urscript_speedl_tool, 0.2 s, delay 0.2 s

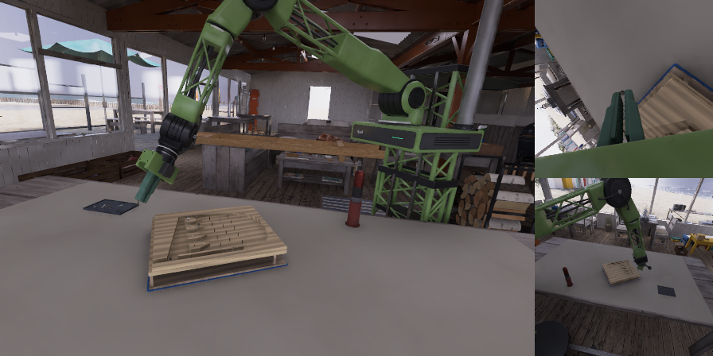R -339 276 681, -31 78 -53, 35 62 71, 6. Base. Camera 379, 1 26 96, 100 -5 0

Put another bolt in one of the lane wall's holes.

speedl(in_tool([-0.102, -0.031, 0.013, -0.10, -0.12, -0.67]), a=5)
rq_move(255)
set_base([0.000, 0.000, 0.00])
